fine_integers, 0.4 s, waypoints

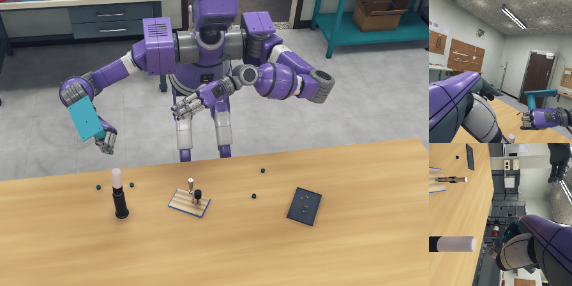R 500 -404 292, 81 -16 -57, 30 94 16, 0, tips 35 65 102, 20 41 64, 5 40 65, -10 37 58. L 436 -145 422, -14 -83 -53, -83 39 -39, 96, tips 15 12 123, 21 -106 124, 4 -106 125, -13 -107 122. Base. Camera 1502 -246 1362, -68 13 -72, 17 99 3
50036,-40404,29163,4211,21342,30,0,3453,6471,10208,2049,4103,6436,538,3958,6454,-994,3734,5825,43619,-14521,42237,10426,-21001,10449,9600,1506,1202,12308,2109,-10567,12423,398,-10621,12530,-1253,-10689,12155,0,0,0

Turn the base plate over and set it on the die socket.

48958,-36519,29400,-718,21132,-2367,0,3409,6483,10223,2076,4794,5859,516,4672,5871,-1095,4334,5422,43585,-14479,42241,10427,-21000,10452,9600,1504,1198,12309,2110,-10565,12424,397,-10619,12530,-1255,-10691,12154,6,-20,-1
